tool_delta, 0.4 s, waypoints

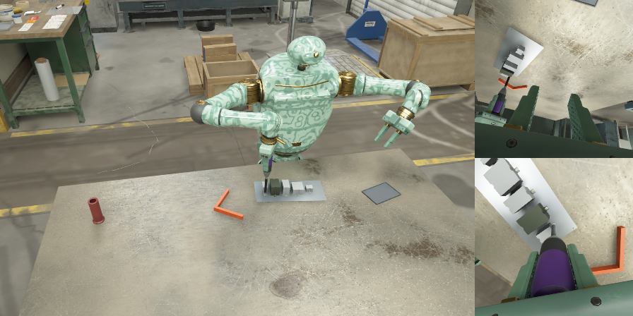R 134 915 1191, 0 100 0, -35 0 -94, 37. L 593 806 1209, -55 78 -29, 46 0 -89, 40. Base. Camera 1090, 1 59 80, 100 -1 0

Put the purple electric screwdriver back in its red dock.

R500500496500500500484 L500500500 B500500500
